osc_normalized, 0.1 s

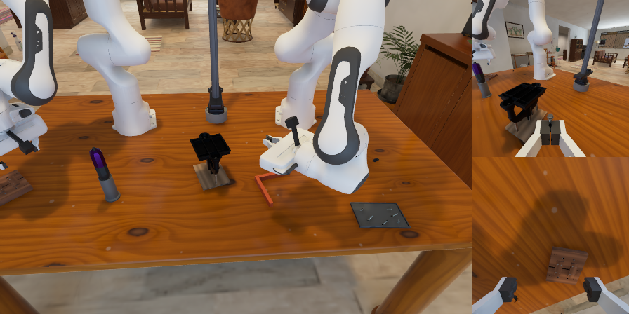R 436 -586 150, 0 1 -100, 84 -55 -1, 80. L 446 157 182, -70 -71 -1, -71 70 0, 2. Camera 1118 3 669, -78 6 -63, 7 100 1

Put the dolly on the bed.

[-0.020, -0.117, -0.075, -0.003, 0.004, -0.041, -1.00, 0.000, 0.000, 0.000, 0.000, 0.000, 0.000, 1.00]
